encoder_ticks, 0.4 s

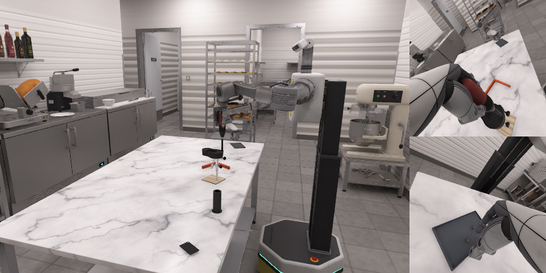R joints 43 51 -49 61 97 -101 -132, 555 -451 805, 0 0 -100, -82 57 0, 3, tips 17 37 122, 19 65 124, 7 47 80, -11 44 71. L joints 23 89 -17 131 104 -56 -15, 489 323 1099, -2 -4 -100, -50 87 -3, 28, tips 16 -32 133, 25 -77 135, 7 -75 135, -11 -72 131. Torso joints 799. Base. Camera 144 1842 1424, 27 -93 -24, -96 -28 0
2541,2625,1487,2747,3149,898,541,3,17,37,122,19,65,124,7,47,80,-11,44,71,2307,3057,1856,3536,3234,1405,1882,28,16,-32,133,25,-77,135,7,-75,135,-11,-72,131,799,0,0,2048

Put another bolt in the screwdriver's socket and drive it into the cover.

2541,2626,1487,2748,3149,898,542,3,17,37,122,18,65,124,7,47,80,-11,44,71,2309,3059,1860,3536,3240,1403,1882,14,10,-69,116,22,-48,125,7,-64,131,-11,-72,131,798,0,0,2048
